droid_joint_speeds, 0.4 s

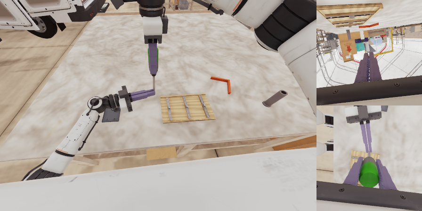R joints 101 11 -81 72 -83 102 -26, 505 -25 297, 0 2 -100, 100 -2 0, 37. L joints 18 22 -26 90 -75 51 -77, 503 -16 150, 27 -96 -8, 96 27 0, 3. Torso joints 359. Base. Camera 141 -8 556, 56 -6 -82, -11 -99 0

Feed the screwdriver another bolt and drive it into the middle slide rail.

[0.00, 0.00, 0.00, 0.00, 0.00, 0.00, 0.00, 0.79, 0.00, 0.00, 0.00, 0.01, 0.00, 0.00, 0.00, 0.96, 0.000, 0.000, 0.000, 0.000]
